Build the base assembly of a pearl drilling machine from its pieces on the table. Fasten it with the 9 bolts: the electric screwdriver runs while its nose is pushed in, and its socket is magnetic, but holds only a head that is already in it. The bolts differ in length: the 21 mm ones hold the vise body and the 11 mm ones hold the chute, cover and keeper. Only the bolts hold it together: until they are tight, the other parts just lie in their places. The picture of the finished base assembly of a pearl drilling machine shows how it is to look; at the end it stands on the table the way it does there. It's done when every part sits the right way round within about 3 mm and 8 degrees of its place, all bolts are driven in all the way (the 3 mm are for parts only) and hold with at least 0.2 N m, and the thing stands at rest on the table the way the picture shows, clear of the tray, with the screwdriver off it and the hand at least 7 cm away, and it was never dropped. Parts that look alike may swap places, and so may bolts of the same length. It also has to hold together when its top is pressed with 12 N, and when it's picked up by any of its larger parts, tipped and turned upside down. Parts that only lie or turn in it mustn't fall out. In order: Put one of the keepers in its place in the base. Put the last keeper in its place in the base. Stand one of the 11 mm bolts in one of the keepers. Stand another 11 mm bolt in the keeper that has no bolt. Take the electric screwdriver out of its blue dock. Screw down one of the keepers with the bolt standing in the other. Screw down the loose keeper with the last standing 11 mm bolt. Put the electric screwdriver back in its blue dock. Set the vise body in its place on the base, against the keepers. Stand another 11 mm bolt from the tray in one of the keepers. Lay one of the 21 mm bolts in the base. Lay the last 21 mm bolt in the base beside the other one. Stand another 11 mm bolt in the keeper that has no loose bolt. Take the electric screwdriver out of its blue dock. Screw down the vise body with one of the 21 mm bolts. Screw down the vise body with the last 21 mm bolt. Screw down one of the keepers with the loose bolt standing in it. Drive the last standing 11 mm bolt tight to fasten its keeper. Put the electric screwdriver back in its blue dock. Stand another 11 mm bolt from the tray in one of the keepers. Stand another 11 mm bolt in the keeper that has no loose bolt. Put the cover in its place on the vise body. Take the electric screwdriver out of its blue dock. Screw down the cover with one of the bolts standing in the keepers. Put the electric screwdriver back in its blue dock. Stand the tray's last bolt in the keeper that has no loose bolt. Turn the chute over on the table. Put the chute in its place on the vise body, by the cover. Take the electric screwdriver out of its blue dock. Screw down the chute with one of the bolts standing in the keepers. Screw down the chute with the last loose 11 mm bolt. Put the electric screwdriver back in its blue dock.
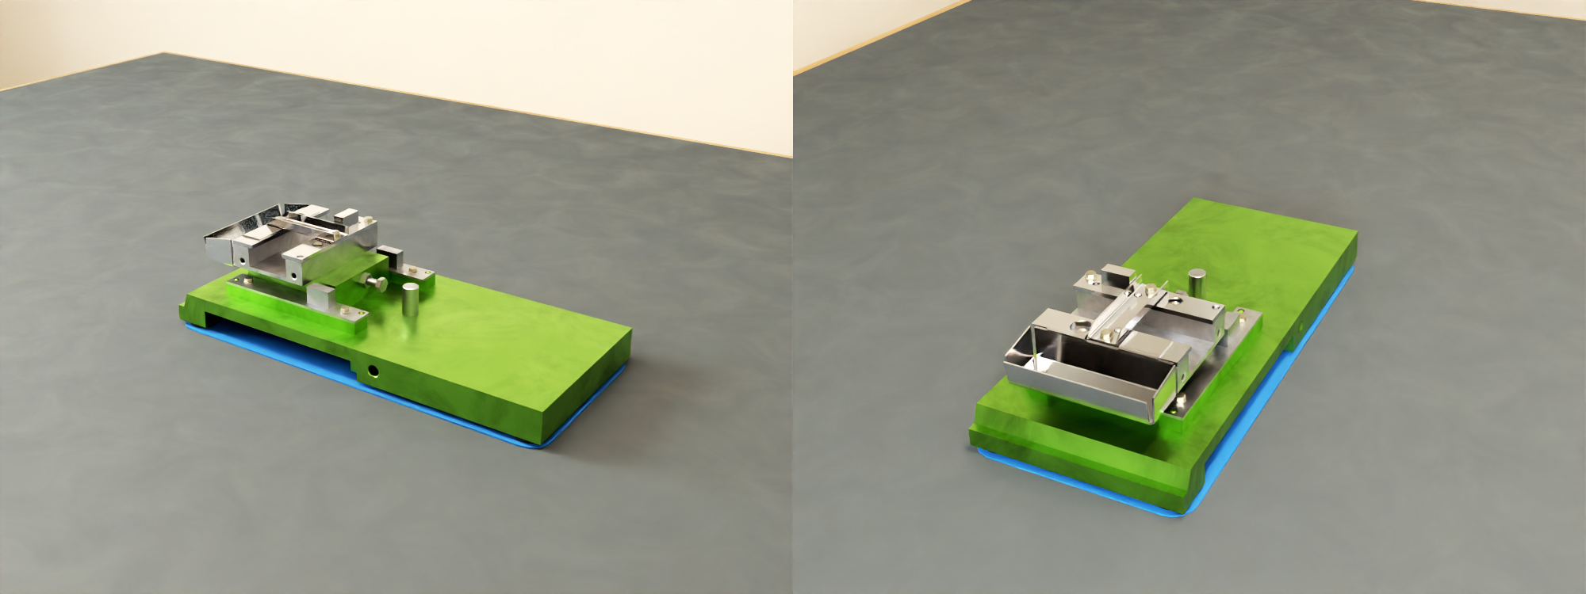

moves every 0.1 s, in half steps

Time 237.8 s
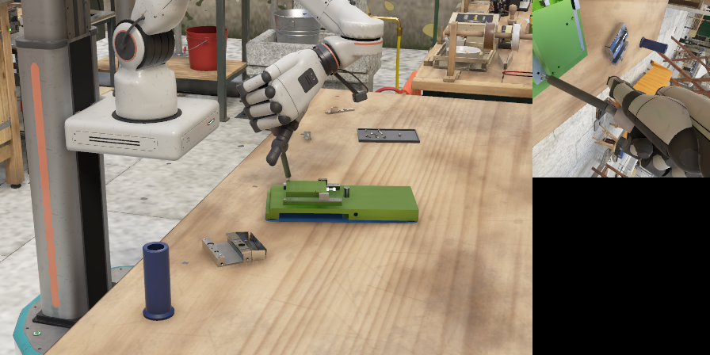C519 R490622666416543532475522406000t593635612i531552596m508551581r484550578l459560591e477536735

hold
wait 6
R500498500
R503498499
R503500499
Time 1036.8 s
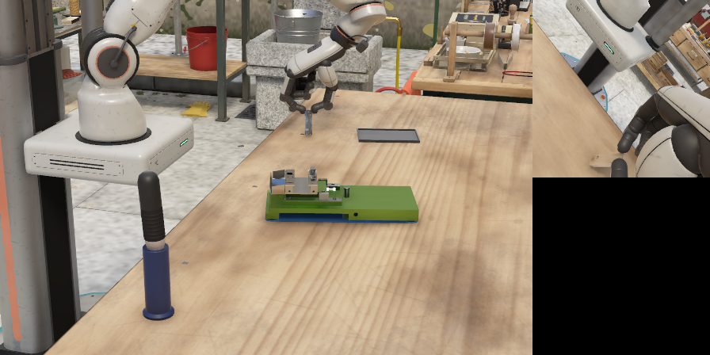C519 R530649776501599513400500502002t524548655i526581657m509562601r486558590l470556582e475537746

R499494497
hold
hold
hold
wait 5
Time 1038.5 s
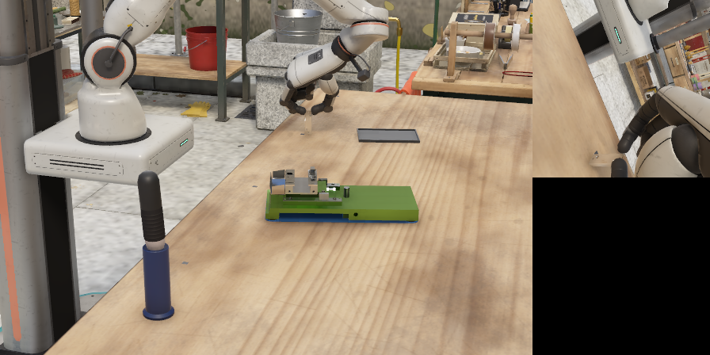C519 R530649776501587550400500502002t524549655i526581657m510562593r486559583l469558575e475536736

R497504492535500500500m500501498
R499506493535500500500
R499504491530500500500r499501499
R498504488520500500500
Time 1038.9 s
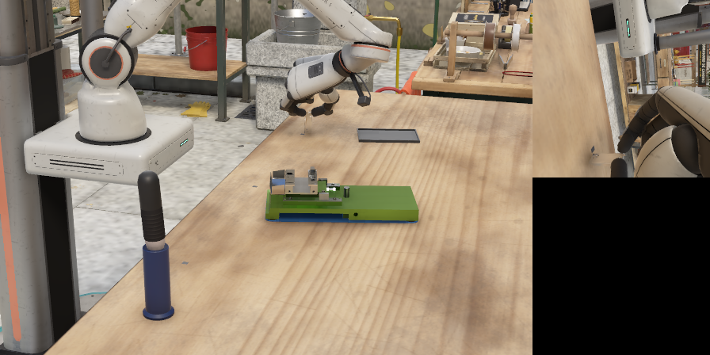C519 R530649775502571570400500502002t525548655i526581657m510563591r486560582l469558574e479538730

R497504488
R495504485
R494502482
R497502481
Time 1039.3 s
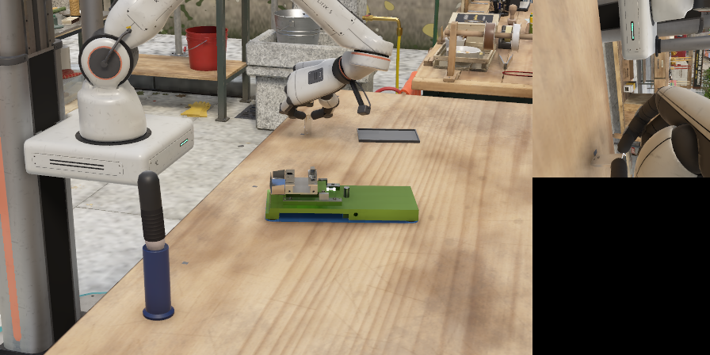C519 R530650773502569573400500502002t525549655i526581657m510563591r485560582l469558574e480539728

R498504484
R498506484
R498508484497500501500
R498510484493500501500
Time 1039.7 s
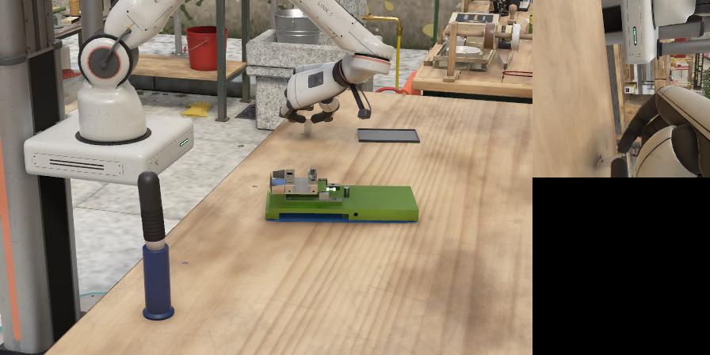C519 R530652769502569572400500502002t525549655i526581657m510563591r485560582l469558574e480540727

R499508487487500499500i501495498
R498508488478500500500
R498508490472500499500
R499506493472500499500
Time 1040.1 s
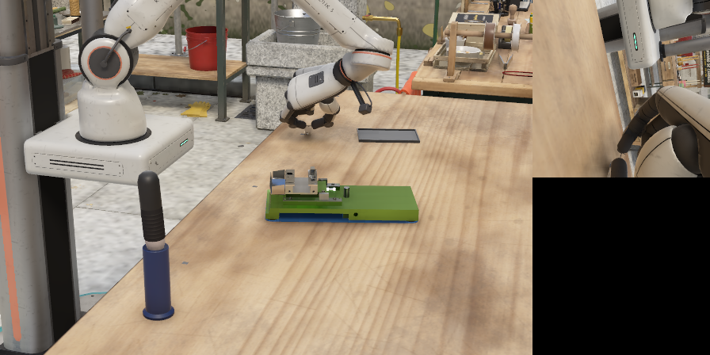C519 R530655766501579562400500502002t525549655i526581657m510563591r485560582l469558574e479539729

R498502495476500501500
R499500497478500500500
R497500497478500500500
R497502497478500500500
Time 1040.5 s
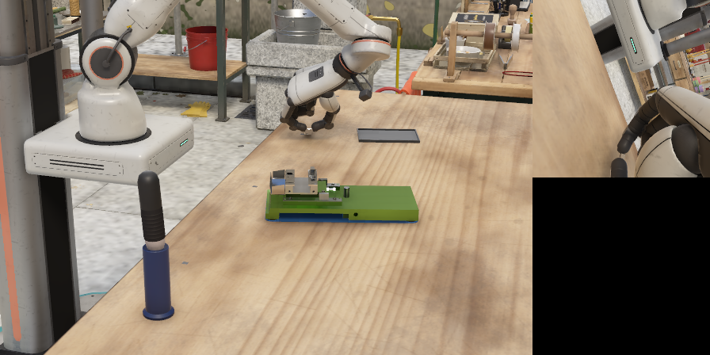C519 R530656764501588547400500502002t525549655i526580657m510563591r485560582l469558574e478538732

R496504498478500500500
R496502498478500500500
R497502497477500499500
R497506497474500500500
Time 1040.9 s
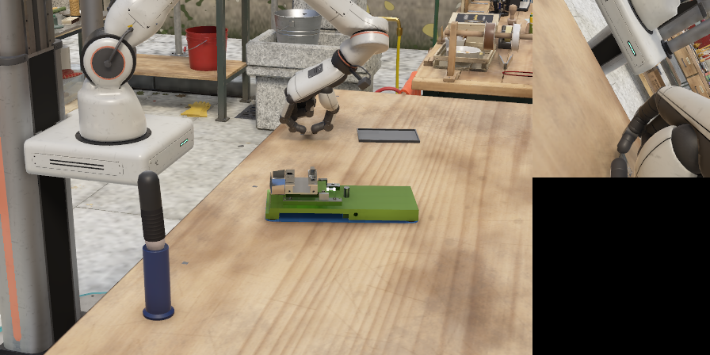C519 R529658763501595531400500502002t525549655i526580657m510563591r485560582l469558574e477537736

R498510499471500501500
R497512501477500499500t500504498
R496512500485500500500
hold
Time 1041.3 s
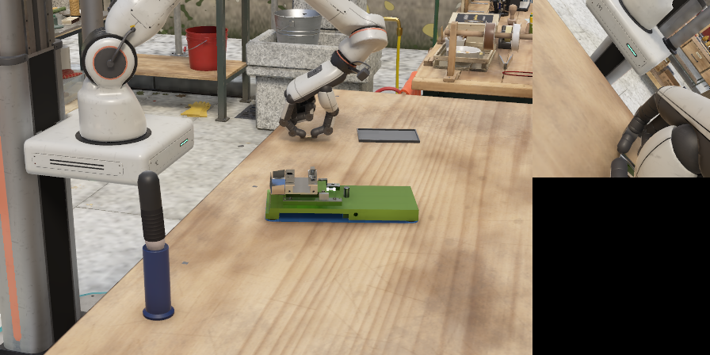C519 R529661762500599515400500502002t525549655i526580657m510563591r485560582l469558574e478539740

R499500497498500499500
hold
hold
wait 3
Rt500504499
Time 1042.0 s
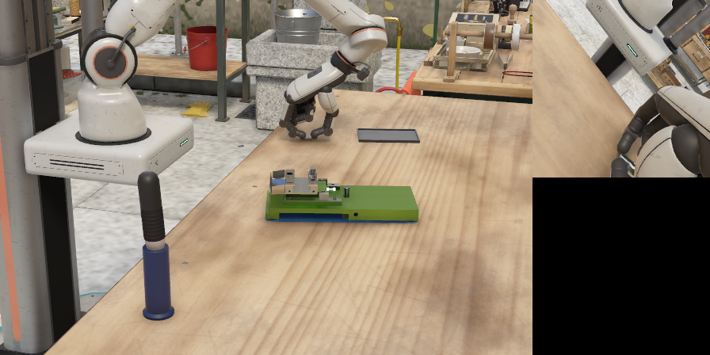C519 R529661762500599514400500502002t524549655i526580657m510563591r485560582l469558574e478539740

Rt500502499i500498499
Rt500499500i500501500
hold
Rt500498500i500502500
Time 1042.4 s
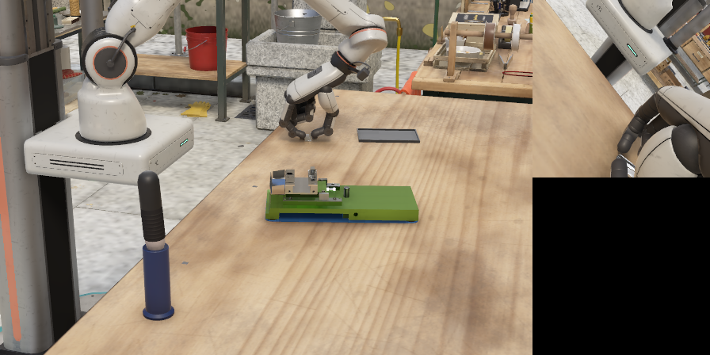C519 R529661762500599514400500502003t524548655i526581657m510563591r485560582l469558574e478539740

Rt500496500i499505500m500500502r500499502l500499502
Rt500492500i499510500m500499507r500500504l500500504
Rt500495500m499499510r500500505l500500505
Rm499500509r500500505l500500504
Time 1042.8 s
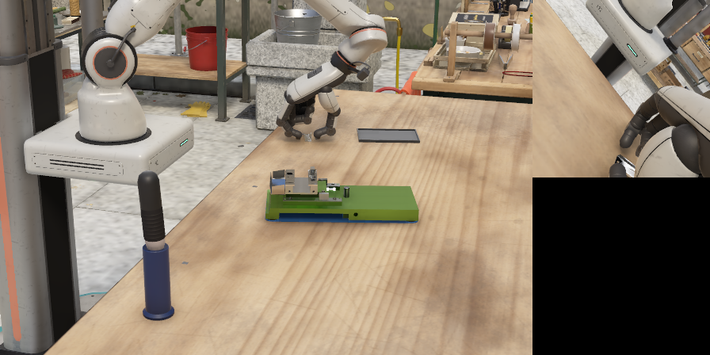C519 R529661762500599514400500502013t524542655i525590657m509562598r485560586l469558578e478539740

Rm500500506r500500504l501497505
Rm500500503l501498505
Rm500500502r500500503
Rl501500502
Rm500500501r500499502
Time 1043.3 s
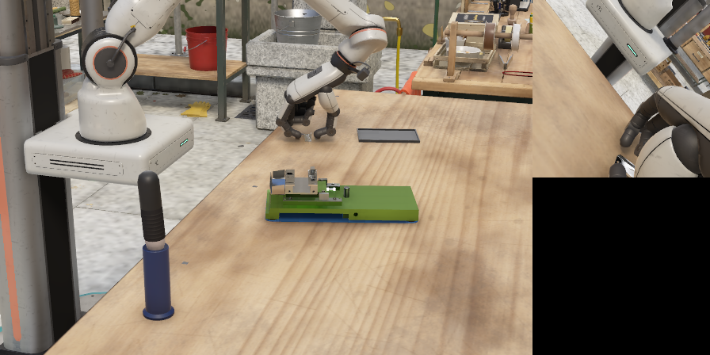C519 R529661762500599514400500502014t524541655i525591657m509562605r486559592l470556585e478539740

hold
Rr500499501
Rr500499501
Rr500499501
Rr500499501
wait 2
R498492499
R497476501
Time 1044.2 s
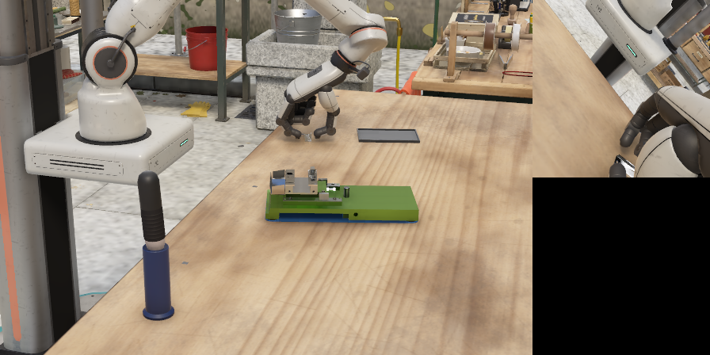C519 R529660762500599514400500502014t524541655i525591657m509562605r486557594l470556585e478539740

R497464501
R498464499
R500474500
hold
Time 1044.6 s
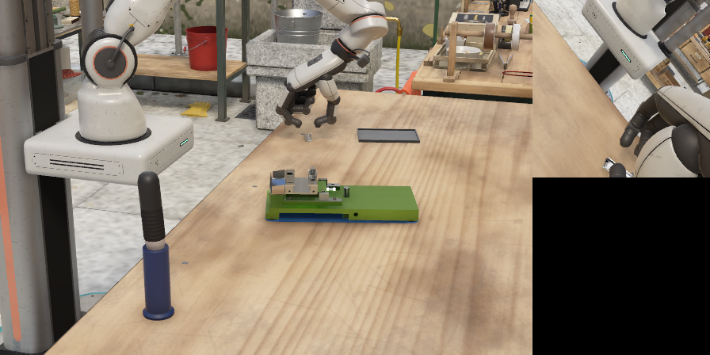C519 R529654762501599514400501502014t524541655i525591657m509562605r486557594l470556585e475537740

hold
hold
hold
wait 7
R497494503
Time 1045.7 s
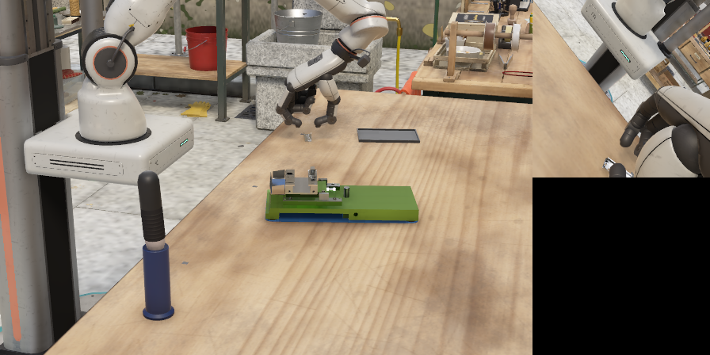C519 R529654762500599514400500502014t524541655i525591657m509562605r486557594l470556585e476537740

R487480521491500501500
R479470539482500501500
R471476553472498499500
R466492555468498499500
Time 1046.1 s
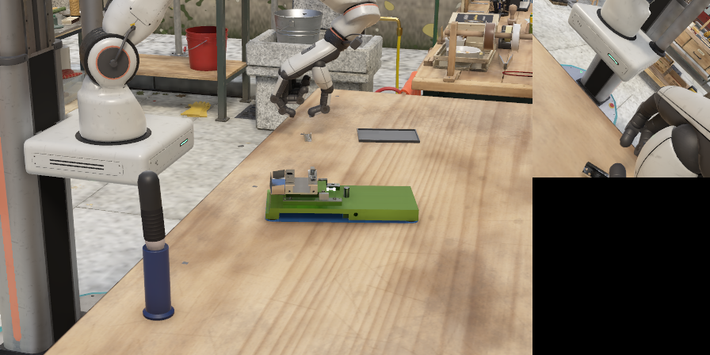C519 R525649770500600498400500501014t524541655i525591657m509562605r486557594l470556585e473536746

R462506560467500501500
R466516555471500501500
R473524539482500501500
R482526523494500500500
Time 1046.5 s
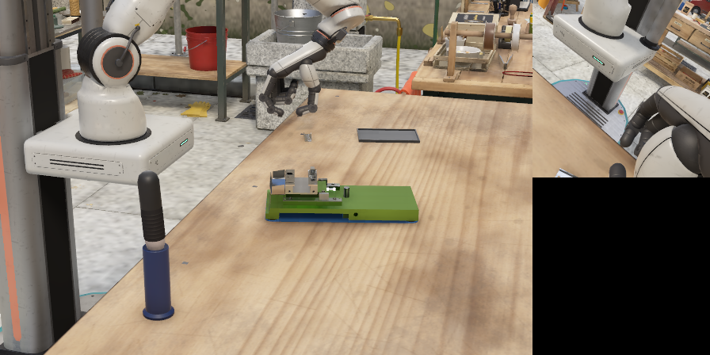C519 R519653780500598479400500501014t524541655i525591657m509562605r486557594l470556585e473539756

R492516508500500500500
hold
hold
hold
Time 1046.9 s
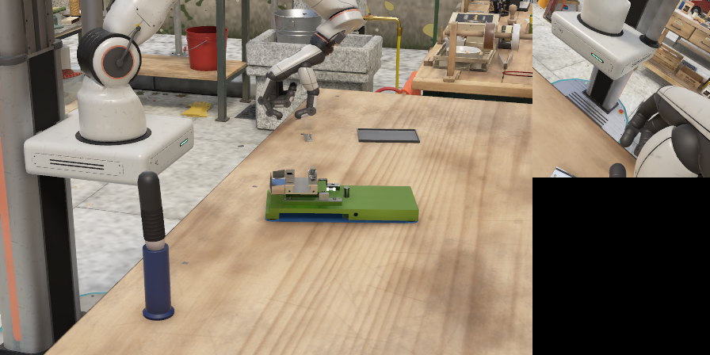C519 R518655780500598480400500501014t524541655i525591657m509562605r486557594l470556585e473540757

hold
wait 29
R499500497
R510502487
R525506471
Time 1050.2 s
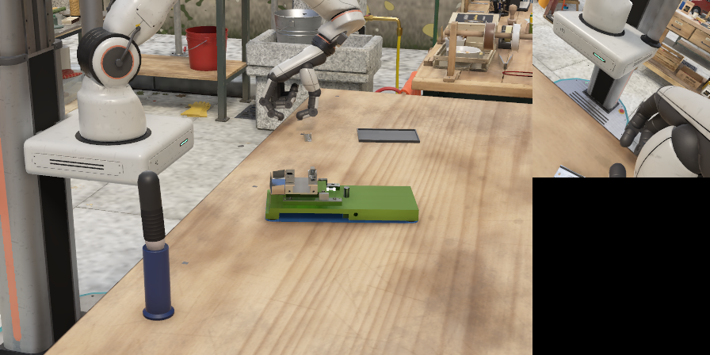C519 R520655779500598480400500501014t524541655i525591657m509562605r486557594l470556585e474541757

R534510465
R533514464500498500500
R529518467
R524520469499498497500
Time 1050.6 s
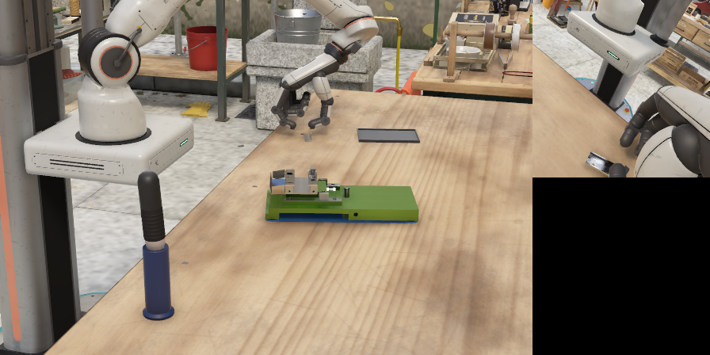C519 R527659771499598480400499501014t524541655i525591657m509562605r486557594l470556585e479544755

R518518477
R511516485501498498500
R503510493
hold
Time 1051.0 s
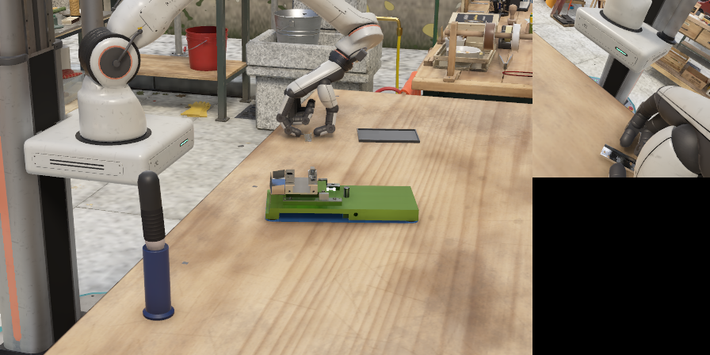C519 R529663768500598480400500500014t524541655i525591657m509562605r486557594l470556585e481547754

R498498499
hold
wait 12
R499500497
R500502496
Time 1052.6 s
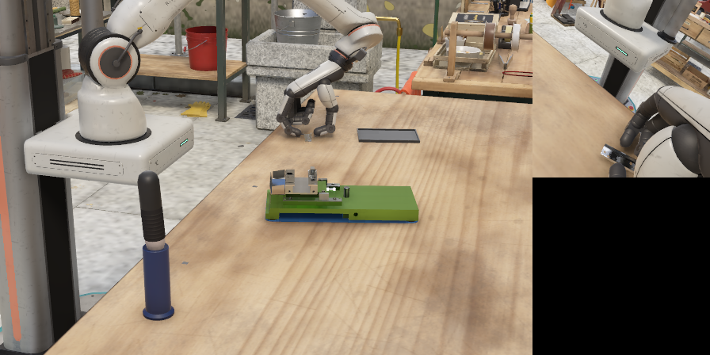C519 R530663768500598480400500499014t524541655i525591657m509562605r486557594l470556585e481546754

R499504497
R499504497
R498504499
R498498499
Ri499500500
hold
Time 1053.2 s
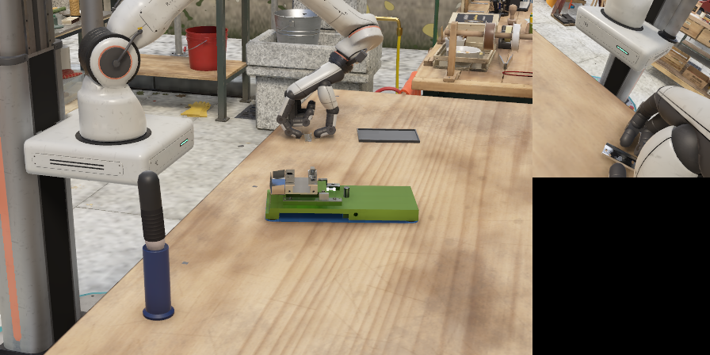C519 R530663768500598480400500499014t524542655i524591657m509562605r486557594l470556585e482547754

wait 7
Rt500501500
hold
hold
hold
Rt500499500
hold
hold
R498496499
R499494497
R499492497t500505500i501495500
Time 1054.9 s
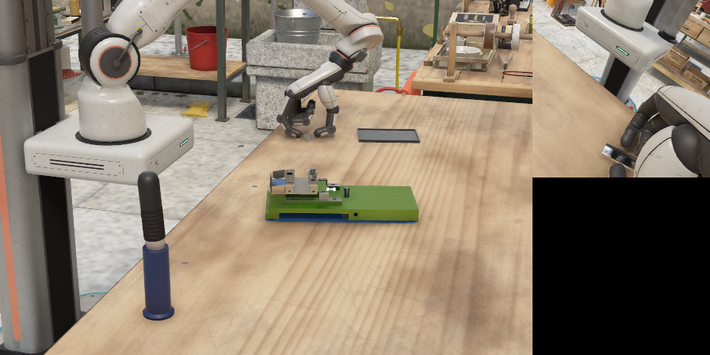C519 R530663768500598480400500499014t524542655i524591657m509562605r486557594l470556585e482547754

hold
Ri501494500
Rt500503500i500494500
Ri500495500
